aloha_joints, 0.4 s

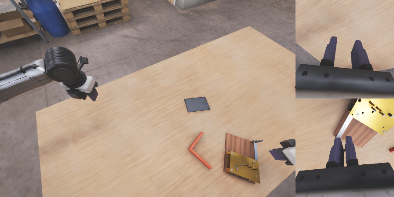R joints 62 106 -89 119 85 -64 -7, 265 -557 140, 0 2 -100, -36 93 2, 8. L joints 89 56 -83 119 92 -96 -124, 451 251 280, 0 1 -100, -12 -99 -1, 32. Torso joints 325. Base. Head 2 62. Camera 224 2 695, 47 2 -88, 3 -100 0
[1.546, 0.969, -1.450, 2.074, 1.602, -1.668, -2.158, 0.34, 1.087, 1.851, -1.547, 2.077, 1.489, -1.122, -0.131, 0.09, 0.325, 0.000, 0.000, 0.000, 0.035, 1.083]

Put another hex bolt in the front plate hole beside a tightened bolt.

[1.547, 0.969, -1.450, 2.073, 1.602, -1.668, -2.158, 0.34, 1.134, 1.969, -1.663, 2.080, 1.655, -0.893, -0.751, 0.00, 0.325, 0.000, 0.000, 0.000, 0.032, 1.082]
